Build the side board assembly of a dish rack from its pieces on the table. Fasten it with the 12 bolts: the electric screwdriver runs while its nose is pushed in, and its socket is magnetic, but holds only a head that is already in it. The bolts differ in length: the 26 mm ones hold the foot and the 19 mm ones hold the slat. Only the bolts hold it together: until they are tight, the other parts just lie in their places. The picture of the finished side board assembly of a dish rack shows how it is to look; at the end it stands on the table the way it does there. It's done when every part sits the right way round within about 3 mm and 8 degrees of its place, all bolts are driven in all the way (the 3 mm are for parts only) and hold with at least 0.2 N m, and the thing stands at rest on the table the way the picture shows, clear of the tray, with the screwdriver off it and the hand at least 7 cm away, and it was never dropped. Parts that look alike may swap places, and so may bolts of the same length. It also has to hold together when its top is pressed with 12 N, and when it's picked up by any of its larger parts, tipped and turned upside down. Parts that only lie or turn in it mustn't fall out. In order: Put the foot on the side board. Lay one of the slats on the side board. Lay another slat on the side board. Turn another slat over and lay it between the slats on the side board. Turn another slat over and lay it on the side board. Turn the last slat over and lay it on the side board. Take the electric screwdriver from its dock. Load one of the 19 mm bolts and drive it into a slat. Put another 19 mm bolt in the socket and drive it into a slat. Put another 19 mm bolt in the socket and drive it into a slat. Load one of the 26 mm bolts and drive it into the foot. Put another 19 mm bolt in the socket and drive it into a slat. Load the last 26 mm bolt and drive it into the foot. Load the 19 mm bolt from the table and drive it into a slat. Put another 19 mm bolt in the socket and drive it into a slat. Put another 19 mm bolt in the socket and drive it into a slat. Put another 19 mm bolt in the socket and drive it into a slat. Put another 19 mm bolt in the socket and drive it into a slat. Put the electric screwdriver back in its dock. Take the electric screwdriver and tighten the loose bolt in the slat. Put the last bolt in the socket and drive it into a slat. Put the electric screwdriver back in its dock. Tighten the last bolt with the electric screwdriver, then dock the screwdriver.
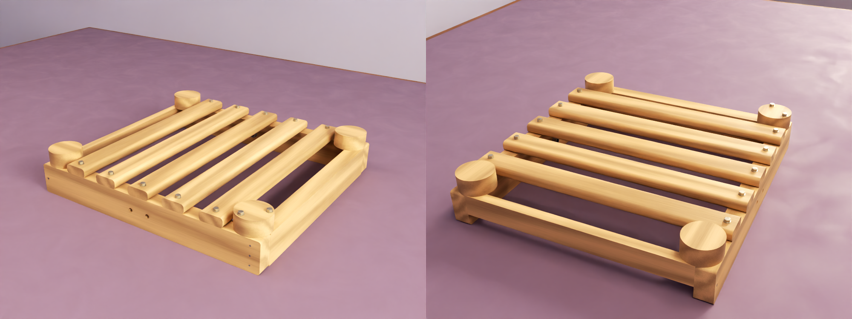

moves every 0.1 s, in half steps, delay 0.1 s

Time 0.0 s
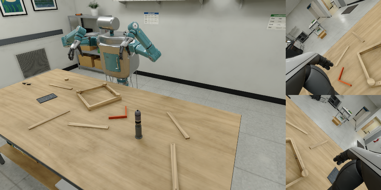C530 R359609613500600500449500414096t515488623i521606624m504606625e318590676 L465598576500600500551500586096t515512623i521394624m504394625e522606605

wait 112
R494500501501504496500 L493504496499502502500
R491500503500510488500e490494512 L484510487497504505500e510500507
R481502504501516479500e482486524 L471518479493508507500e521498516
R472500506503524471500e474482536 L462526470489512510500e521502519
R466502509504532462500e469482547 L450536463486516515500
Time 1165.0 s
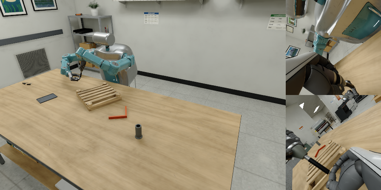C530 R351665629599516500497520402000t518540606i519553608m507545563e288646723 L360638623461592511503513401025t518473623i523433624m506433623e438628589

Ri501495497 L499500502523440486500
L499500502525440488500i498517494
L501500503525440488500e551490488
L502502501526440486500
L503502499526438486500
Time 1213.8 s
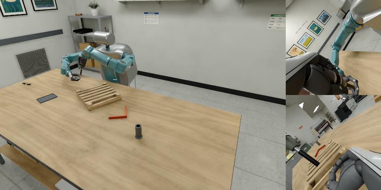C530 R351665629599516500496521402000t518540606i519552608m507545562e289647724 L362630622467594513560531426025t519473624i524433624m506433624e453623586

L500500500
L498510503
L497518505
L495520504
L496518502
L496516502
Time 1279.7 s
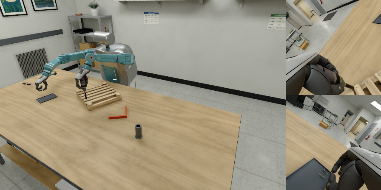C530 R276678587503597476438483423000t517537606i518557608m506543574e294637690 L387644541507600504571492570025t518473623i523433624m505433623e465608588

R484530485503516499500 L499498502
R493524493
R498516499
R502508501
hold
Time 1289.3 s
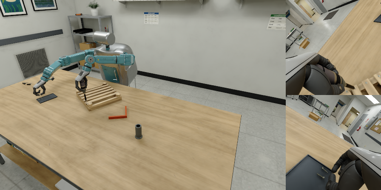C530 R271685583500597478428485432000t517537606i518557608m506543574e298640683 L386648541506600505570492571025t519473623i523433624m506433624e464610587

R500500500
Lt501468486
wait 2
L499500502499502497500
L501496503498508499500
L501492503500510500500
L501492503
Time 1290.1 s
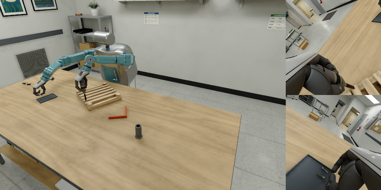C530 R271686583500598478428485432000t517537606i518557608m506543574e298640683 L386648541507600504572492569025t519473623i523433624m506433624e464610587

L499494502
hold
L501500498
L501502498
L499502497
L498502499
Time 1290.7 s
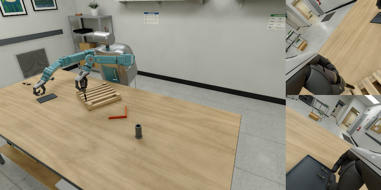C530 R271686583500597478428485432000t517537606i518557608m506543574e297640683 L386648541507600504573492568025t519473623i523433624m506433624e464610587

hold
hold
hold
hold
hold
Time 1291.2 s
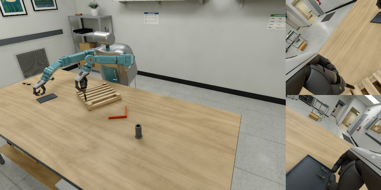C530 R271686583500597478428485432000t517537606i518557608m506543574e298640683 L386648541507600504573492568025t519473623i523433624m506433624e464610587

hold
hold
hold
hold
L500498500
L500496500
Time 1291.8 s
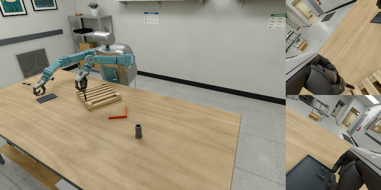C530 R271686583500597478428485432000t517537606i518557608m506543574e298640683 L386648541507600504573492568025t519473623i523433624m506433624e464610587

L503490499
L506484499
L507482497
L508488495502500501500
hold
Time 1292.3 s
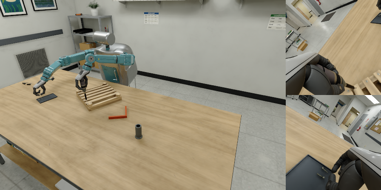C530 R271685583500597478428485432000t517537606i518557608m506543574e298640683 L387646541507600505573492568025t519473623i523433624m506433624e464610587

Lt500468487
L500496500i498516495
hold
hold
Lm499514494
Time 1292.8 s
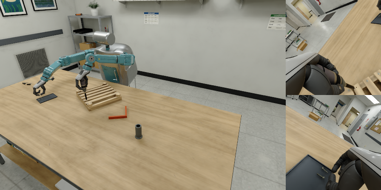C530 R271686583500597478428485432000t517537606i518557608m506543574e298640683 L387645540507600505573491568025t518473623i523433624m506433624e464610587

hold
Lm500514494
Lt501468487
hold
hold
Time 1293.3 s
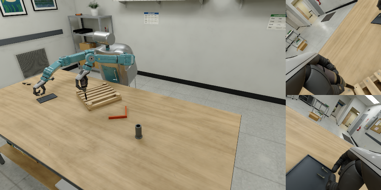C530 R271686583500597478428485432000t517537606i518557608m506543574e298640683 L387645540507600505573491568025t518473623i523433624m506433624e464610587

hold
hold
hold
hold
hold
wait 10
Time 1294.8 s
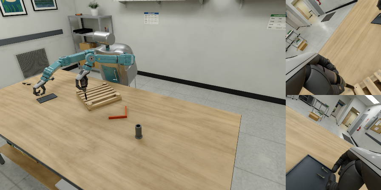C530 R271686583500597478428485432000t517537606i518557608m506543574e298640683 L387645540507600505573491568025t518473623i523433624m506433624e464610587

hold
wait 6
Lt502468487
hold
hold
hold
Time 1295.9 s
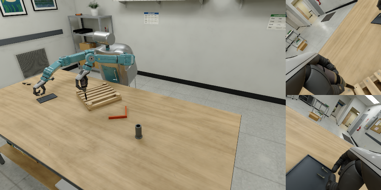C530 R271686583500597478428485432000t517537606i518557608m506543574e298640683 L387645540507600505573491568025t519473623i523433624m506433624e464610587

hold
hold
Lt501468487
hold
hold
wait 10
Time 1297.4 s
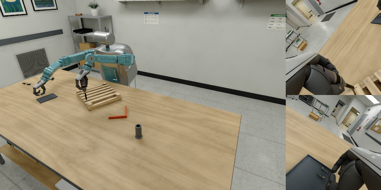C530 R271686583500597478428485432000t517537606i518557608m506543574e298640683 L387645540507600505573491568025t519473623i523433624m506433624e464610587

hold
hold
hold
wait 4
L495500504
L491502506
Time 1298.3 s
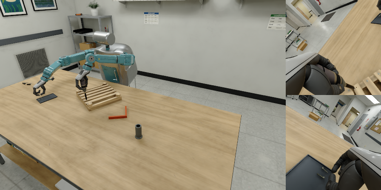C530 R271686583500597478428485432000t517537606i518557608m506543574e298640683 L387645540507600505573491568025t519473623i523433624m506433624e464610587

L494504506
L499506502e502496501
L501506498
L499504497
L498504499
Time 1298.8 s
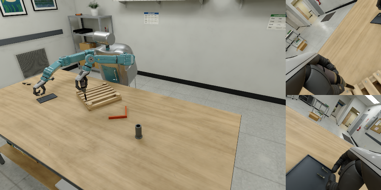C530 R271686583500597478428485432000t517537606i518557608m506543574e298640683 L386647541507600505573491568025t519473623i523433624m506433624e464610587

L498502499
L498502499
L500502500
hold
hold
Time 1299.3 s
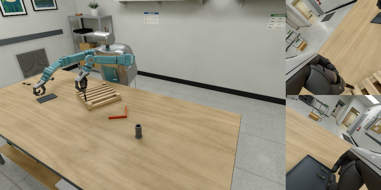C530 R271685583500597478428485432000t517537606i518557608m506543574e298640683 L386648541507600505573492568025t519473623i523433624m506433624e464610587

hold
hold
hold
hold
hold
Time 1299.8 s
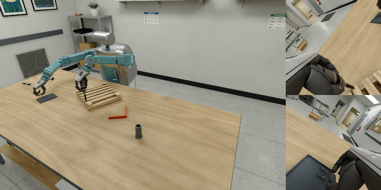C530 R271686583500597478428485432000t517537606i518557608m506543574e298640683 L386648541507600505573492568025t519473623i523433624m506433624e464610587

hold
L500498500500498500500
L500494500500496500500
L501492503500496500500
hold
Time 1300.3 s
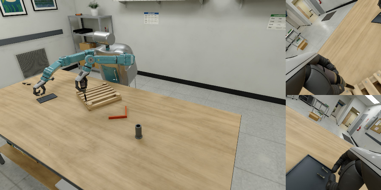C530 R271686583500598478428485432000t517537606i518557608m506543574e298640683 L386648541507600505572491569025t519473623i523433624m506433624e464610587

hold
L498500499
L499502497
L499502497
L501500498
